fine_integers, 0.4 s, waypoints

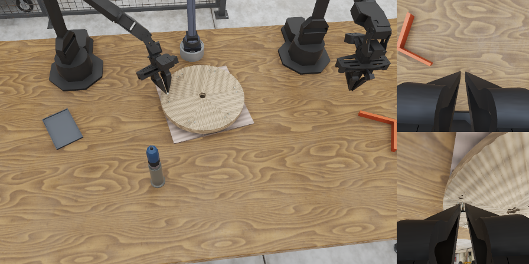R 258 -119 836, 47 26 -84, -49 87 0, 6. L 400 469 957, 10 0 -100, -1 -100 -1, 6. Camera 1031 -111 1744, -54 8 -84, 11 99 2
25803,-11881,83575,-6558,24964,1864,604,40016,46883,95666,-31326,164,-1518,615

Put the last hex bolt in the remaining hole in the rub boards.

25861,-11872,82424,-6676,24936,1816,106,40021,46873,95647,-31331,148,-1485,630
